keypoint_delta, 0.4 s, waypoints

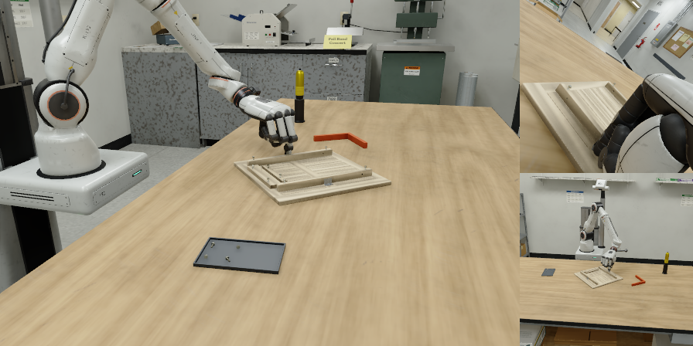R 73 379 1204, 27 94 -21, 74 -34 -58, 0, tips 30 63 114, 25 66 176, 9 62 106, -14 57 94, -31 55 84. Base. Camera 1167, 0 34 94, 100 1 0

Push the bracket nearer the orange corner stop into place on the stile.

R500501500497501502504498497t500500500i500503501m500500500r500500500l500500500 B500500500
